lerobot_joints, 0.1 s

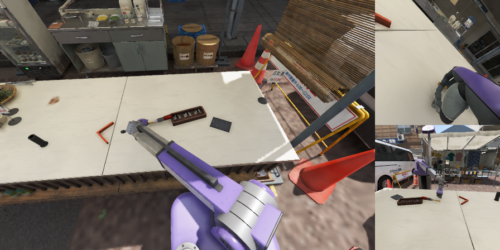R joints -42 72 201 -40 -48 61, 656 433 773, 7 -8 -99, 100 1 6, 0, tips 18 43 103, 20 54 102, 7 33 75, -8 30 67, -17 31 60. Torso joints 683. Base. Head -5 54. Camera 29 166 1653, 59 -5 -81, -9 -100 0
{"j1.pos": -42.0, "j2.pos": 71.6, "j3.pos": 200.8, "j4.pos": -40.2, "j5.pos": -48.1, "j6.pos": 60.8, "grip.pos": 0, "thumb_x.pos": 17.9, "thumb_y.pos": 43.0, "thumb_z.pos": 102.9, "index_x.pos": 19.6, "index_y.pos": 53.9, "index_z.pos": 102.4, "middle_x.pos": 6.9, "middle_y.pos": 33.3, "middle_z.pos": 74.7, "ring_x.pos": -8.2, "ring_y.pos": 29.6, "ring_z.pos": 67.2, "little_x.pos": -17.3, "little_y.pos": 31.1, "little_z.pos": 59.6, "t1.pos": 682.9, "forward.pos": 0.0, "left.pos": 0.0, "turn_left.pos": 0.0, "pan.pos": -5.0, "tilt.pos": 54.0}

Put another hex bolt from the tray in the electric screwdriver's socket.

{"j1.pos": -41.5, "j2.pos": 70.5, "j3.pos": 201.1, "j4.pos": -38.3, "j5.pos": -41.7, "j6.pos": 53.4, "grip.pos": 0, "thumb_x.pos": 18.0, "thumb_y.pos": 44.9, "thumb_z.pos": 101.8, "index_x.pos": 19.8, "index_y.pos": 51.4, "index_z.pos": 100.8, "middle_x.pos": 6.8, "middle_y.pos": 33.4, "middle_z.pos": 74.8, "ring_x.pos": -8.8, "ring_y.pos": 29.7, "ring_z.pos": 66.1, "little_x.pos": -15.9, "little_y.pos": 31.2, "little_z.pos": 59.7, "t1.pos": 682.9, "forward.pos": 0.0, "left.pos": -0.1, "turn_left.pos": 0.0, "pan.pos": -5.1, "tilt.pos": 54.0}
